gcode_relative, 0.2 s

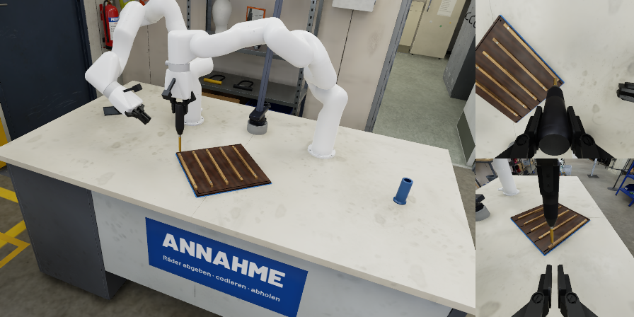R 415 -364 157, 1 85 -53, 100 0 1, 8. L 404 -206 232, 1 1 -100, 0 -100 -1, 35. Camera 1533 415 805, -81 -26 -52, -35 93 7

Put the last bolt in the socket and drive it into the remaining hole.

T1 G91 G1 X0.0 Y0.0 Z0.0 A0.0 B0.0 C0.0 S9.0
T2 G91 G1 X0.1 Y-0.4 Z-0.6 A0.0 B0.0 C0.0 S0.0
